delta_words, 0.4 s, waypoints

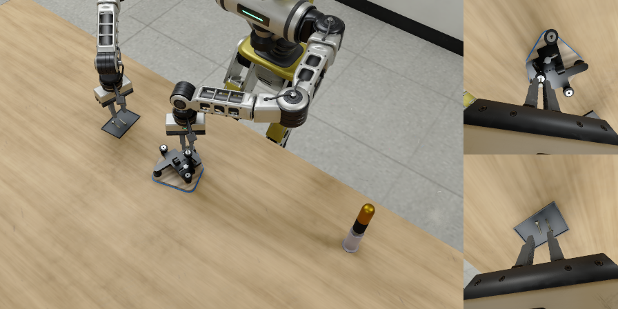R -344 1171 1040, 0 100 0, -77 0 -64, 26. L -106 1129 870, 0 100 -3, -100 0 -5, 11. Base. Camera 1228, 2 80 60, 100 -2 0

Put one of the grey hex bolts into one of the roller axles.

R right 0 L left 1 down 10 tipaway 1 tipright 1 close 11 B500500500
